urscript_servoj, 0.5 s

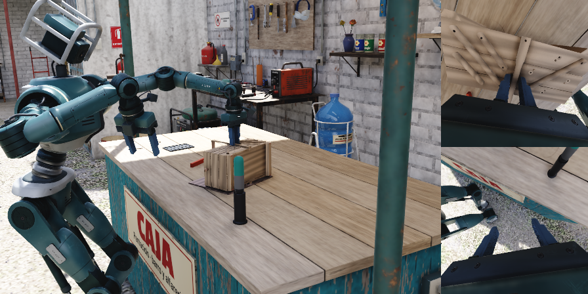R joints 75 79 -53 113 -72 94 -33, 391 -324 275, 11 32 -94, 94 -34 -1, 70. L joints 103 16 -124 43 -59 79 -18, 632 207 170, 0 0 -100, -62 -78 0, 19. Torso joints 355. Base. Camera 719 -1607 599, -8 97 -24, 100 7 -3
servoj([1.3025, 1.3823, -0.9323, 1.9718, -1.2634, 1.6476, -0.5845]) # right
rq_move(93) # right
servoj([1.7926, 0.2709, -2.1718, 0.7549, -1.0248, 1.3773, -0.3072]) # left
rq_move(211) # left
set_torso([0.355])
set_base([0.000, 0.000, 0.0000])

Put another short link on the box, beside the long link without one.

servoj([1.7877, 0.1761, -2.1434, 0.5604, -1.0064, 1.4827, -0.3747]) # left
rq_move(148) # left
set_base([0.000, 0.000, 0.0004])
